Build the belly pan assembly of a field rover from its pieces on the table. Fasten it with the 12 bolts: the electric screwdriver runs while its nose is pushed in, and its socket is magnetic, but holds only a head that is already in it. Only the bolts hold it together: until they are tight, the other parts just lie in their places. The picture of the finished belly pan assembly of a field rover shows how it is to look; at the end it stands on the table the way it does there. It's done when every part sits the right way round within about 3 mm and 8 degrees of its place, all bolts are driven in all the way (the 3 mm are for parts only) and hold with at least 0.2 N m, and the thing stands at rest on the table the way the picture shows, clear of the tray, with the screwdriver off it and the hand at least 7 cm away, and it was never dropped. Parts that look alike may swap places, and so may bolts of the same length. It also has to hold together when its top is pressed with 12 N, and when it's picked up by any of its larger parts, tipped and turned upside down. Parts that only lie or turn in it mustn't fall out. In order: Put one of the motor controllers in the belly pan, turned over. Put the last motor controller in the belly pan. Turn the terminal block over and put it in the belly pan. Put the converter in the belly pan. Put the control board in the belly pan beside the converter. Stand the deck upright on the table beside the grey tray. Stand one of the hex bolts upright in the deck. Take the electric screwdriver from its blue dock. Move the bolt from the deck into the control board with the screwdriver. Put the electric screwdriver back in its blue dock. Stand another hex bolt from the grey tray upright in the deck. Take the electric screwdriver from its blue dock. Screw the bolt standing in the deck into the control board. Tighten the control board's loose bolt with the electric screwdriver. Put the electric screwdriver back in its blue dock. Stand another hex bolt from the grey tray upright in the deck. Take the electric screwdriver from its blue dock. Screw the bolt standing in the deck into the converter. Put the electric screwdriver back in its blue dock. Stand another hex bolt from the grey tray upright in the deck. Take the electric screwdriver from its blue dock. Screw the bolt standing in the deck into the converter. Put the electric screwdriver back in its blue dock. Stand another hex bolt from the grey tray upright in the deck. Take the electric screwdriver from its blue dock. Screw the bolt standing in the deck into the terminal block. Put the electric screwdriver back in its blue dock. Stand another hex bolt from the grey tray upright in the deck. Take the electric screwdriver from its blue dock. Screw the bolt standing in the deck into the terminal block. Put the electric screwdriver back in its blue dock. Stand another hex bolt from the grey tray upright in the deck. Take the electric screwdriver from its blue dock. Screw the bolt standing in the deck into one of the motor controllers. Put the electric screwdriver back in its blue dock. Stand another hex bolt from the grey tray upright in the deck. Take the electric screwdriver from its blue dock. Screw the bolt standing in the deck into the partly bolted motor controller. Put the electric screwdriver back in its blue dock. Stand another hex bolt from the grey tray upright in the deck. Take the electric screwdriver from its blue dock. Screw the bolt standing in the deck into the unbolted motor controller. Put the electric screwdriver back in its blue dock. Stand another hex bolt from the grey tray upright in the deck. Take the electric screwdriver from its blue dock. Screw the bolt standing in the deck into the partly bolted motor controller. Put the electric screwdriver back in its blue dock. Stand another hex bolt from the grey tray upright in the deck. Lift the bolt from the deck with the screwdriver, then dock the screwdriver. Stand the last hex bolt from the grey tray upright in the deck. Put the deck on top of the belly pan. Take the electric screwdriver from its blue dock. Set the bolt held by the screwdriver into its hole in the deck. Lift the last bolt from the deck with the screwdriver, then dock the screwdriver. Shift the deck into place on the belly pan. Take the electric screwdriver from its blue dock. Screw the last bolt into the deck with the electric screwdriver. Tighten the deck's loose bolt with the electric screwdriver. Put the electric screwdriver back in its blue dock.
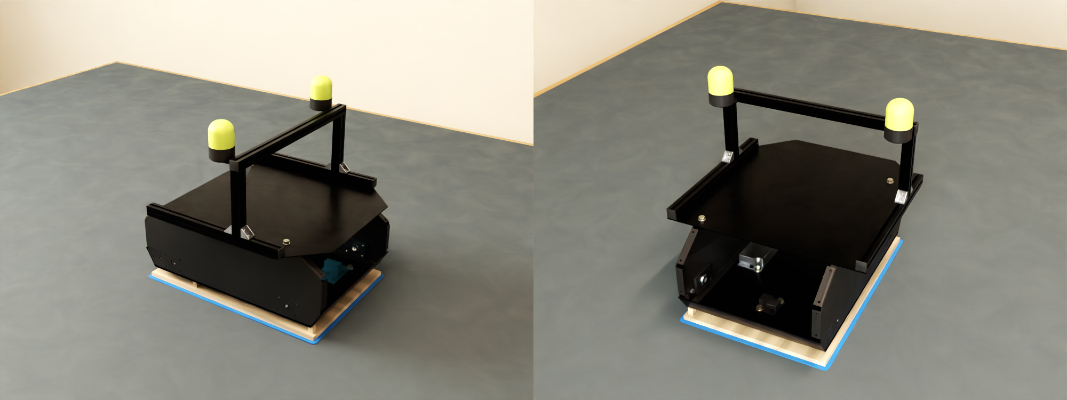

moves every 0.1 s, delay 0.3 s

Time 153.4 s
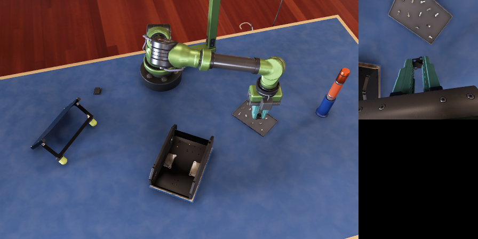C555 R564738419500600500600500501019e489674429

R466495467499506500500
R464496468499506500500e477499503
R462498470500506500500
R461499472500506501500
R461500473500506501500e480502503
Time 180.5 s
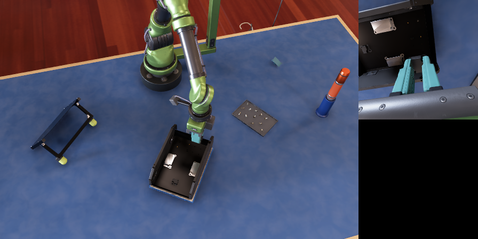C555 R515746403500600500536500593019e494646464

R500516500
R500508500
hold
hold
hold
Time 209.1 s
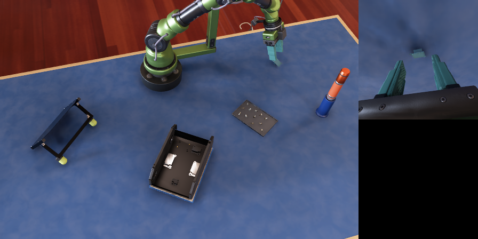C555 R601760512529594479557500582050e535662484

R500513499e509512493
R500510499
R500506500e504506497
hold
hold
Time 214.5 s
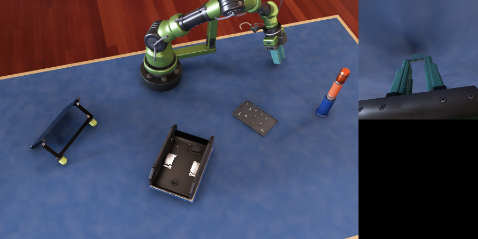C555 R604764509534591477556500583026e539667477

R480502488518500526500
R480501489518500526500
R480500489518500526500
R479499487518500526500
R480499487518499526500
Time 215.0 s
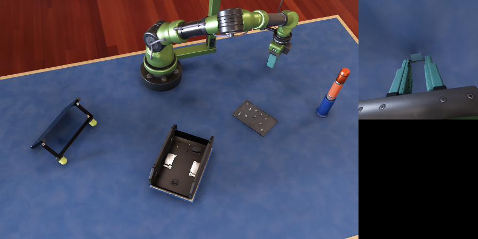C555 R594763503492600505557500582026e539676461

R480498487517499526500e512534494
R482498488516499524500
R485499488514500522500
R489502492510500516500
R493506496506499509500
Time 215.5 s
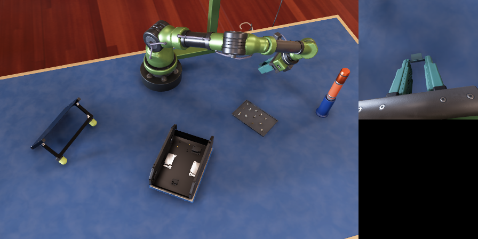C555 R584762497451580534557499582026e543692455

R497509498503499505500
R499510499
R500509500
R501506500
R501503500
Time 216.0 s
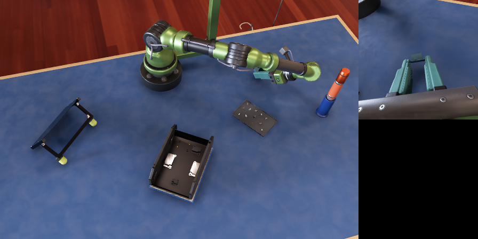C555 R578764493431554548556500583026e548703456

hold
hold
hold
hold
hold
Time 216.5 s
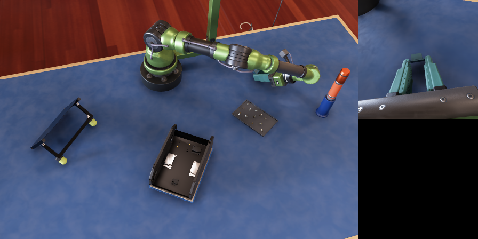C555 R578767493430553547556500583026e548705456

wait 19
R500500500500500500515
hold
hold
hold
R500499500
R500494500
R500489500500500499500
R500485500498500496500
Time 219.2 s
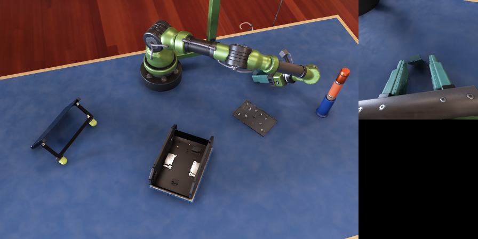C555 R578767493430553547556500583041e548705456

R499486500494500492504
R499491500490500485500
R500496500487500480503e478464487
R500498500484501477500
R501499500483501476500
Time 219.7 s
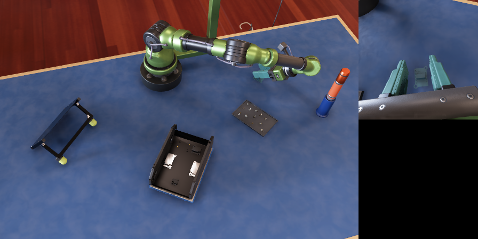C555 R578761493435562544556500583041e545698455

R502500500483500476500e475464498
R501499500484500476503
R501498499485500476500
R501497499486500479504
R501497500490500485500
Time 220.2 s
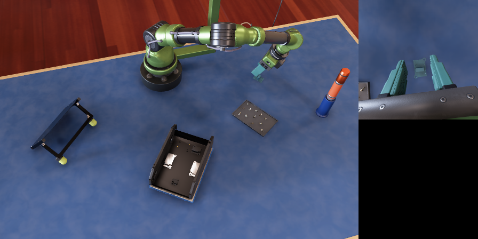C555 R578760493471594519556501583044e532677451

R501498500494500491500
R501499500497500496500
hold
hold
hold
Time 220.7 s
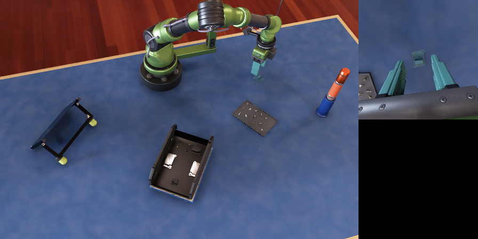C555 R578759492499600501556500583048e522663456

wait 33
R500501500500500500493
R503507497500502500500
R506515494500503500500
R506518495500503500504
R504517497
R502514499500501500493
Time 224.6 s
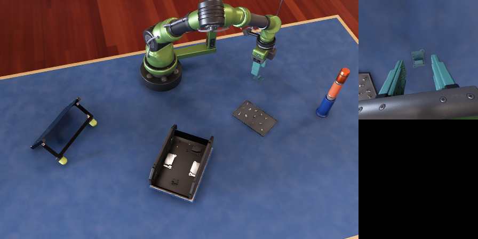C555 R579760492500600500557500582048e523663456

R501511500
R500507500e503505497
hold
hold
R500499500500500500493
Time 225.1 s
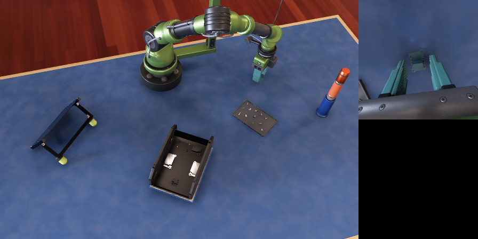C555 R581769491499600500560500580042e528668455

hold
R500500500500500500493
hold
R500500500500500500493
hold
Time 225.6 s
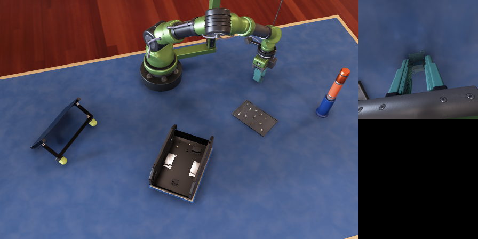C555 R581769491499600500560500580027e528669454

R500500500500500500493
hold
hold
R500500500500500500504
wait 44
R500496499
R500491497500501500500
R498486491500506500500
R495483484500511500500
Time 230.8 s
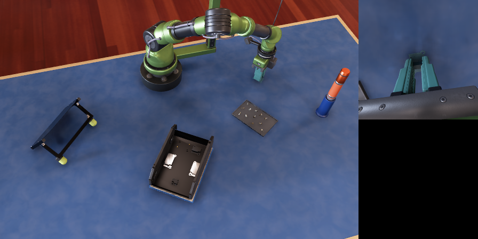C555 R581769491499600500560500580017e528669454

R491485473500518500500
R488489465500525500500
R485490460500529500500e473489491
R483490458500531500500
R481491458500531500500
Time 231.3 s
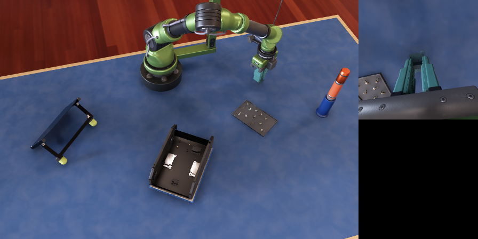C555 R578762481500600500576500565017e520663453

R479491459500531501500
R476491459500531501500
R474492459499531500500e473490502
R473492461499531500500
R473492463500531501500
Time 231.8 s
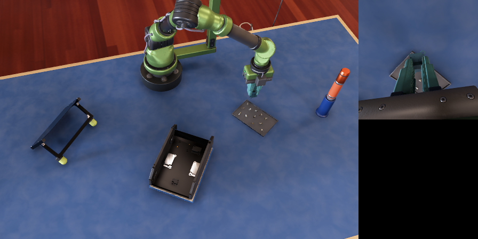C555 R569757460500600501599500517017e505657451

R471491464500531501500
R469490466500531500500
R467490469500531500500
R465491471500531500500e482492512
R464491472500531500500
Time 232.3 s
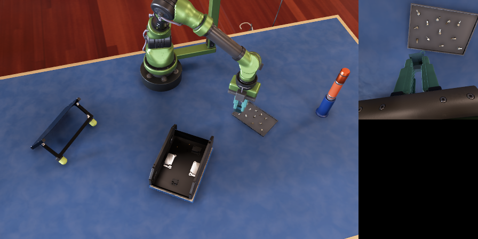C555 R552751437500600500588500453017e491651454

R464489472500532501500
R463489474500532501500
R462491476500532500500
R461492479500532500500
R461492481500532501500
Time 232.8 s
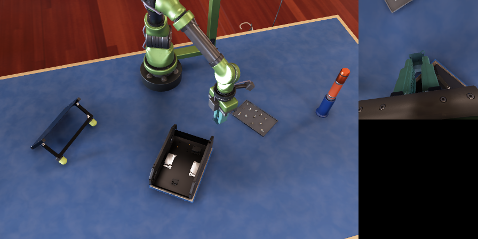C555 R533746421500600500545500411017e482646461

R461493482499531501500e491497508
R462496484499529500500
R469503489500523500500
R479512492500516500500
R488523496500509501500
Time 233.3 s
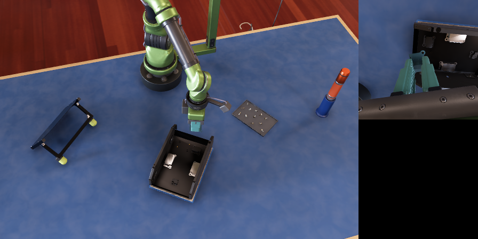C555 R511742410500600500486500401017e477644467

R495530499500504501500
R499532500
R501531500
R501524500
R500516500
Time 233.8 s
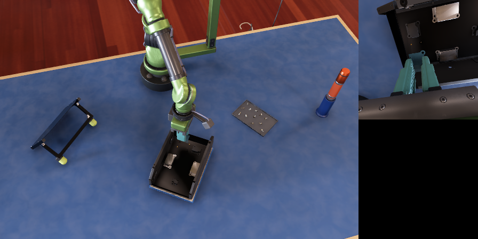C555 R503751407500600500464500407017e475646462

R501508500
hold
hold
hold
hold
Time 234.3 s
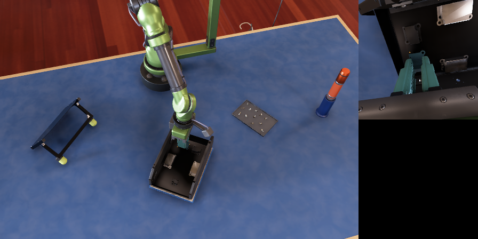C555 R503762407500600500464500407017e475650455

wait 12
R500502500
R500504500
R501504500
R501504500
R500504500
R500503500
R500502500
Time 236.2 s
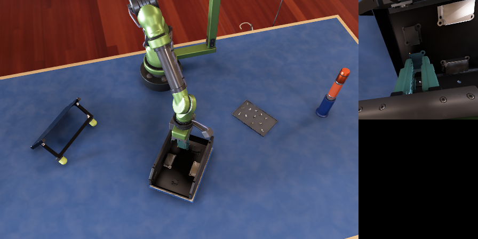C555 R503763407500600500464500407017e475650454

R500502500
hold
R500501501500500499500
hold
hold
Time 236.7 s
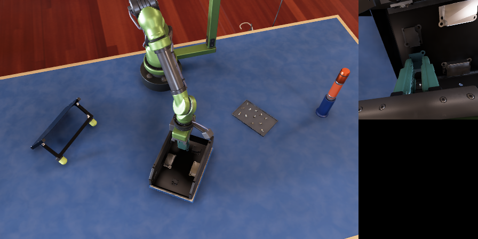C555 R503765407500600500465500407017e475651453

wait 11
R500501500500500500515
hold
hold
hold
hold
R500492500
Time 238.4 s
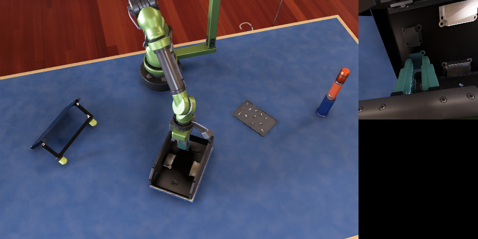C555 R503765408500600500464500407021e475651453

R500481500
R500475501e497491516
R500476501
R500484501
hold
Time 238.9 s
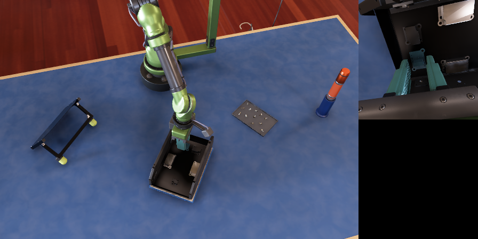C555 R503761408501600500465500407032e475649456

R500499500
hold
hold
hold
hold
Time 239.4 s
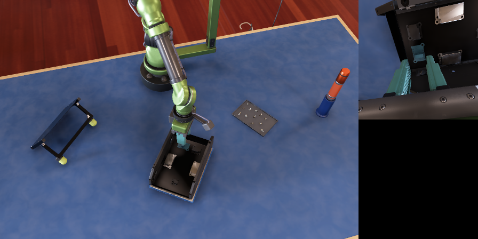C555 R503754408500600500465500407032e474647460

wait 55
R500497500
R500493500
R499486499500499500500
R496479498501498500500
R489477497503494499503
R479480496505489499500
R469484495507485499506
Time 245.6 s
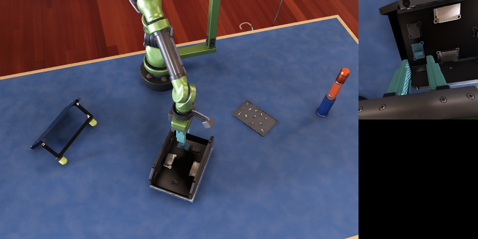C555 R503751408500600500465500406032e475646463

R461489495509481499500
R456492495510479499503
R453493497510478500500e479509488
R452493498510478501503
R452493499510478501500
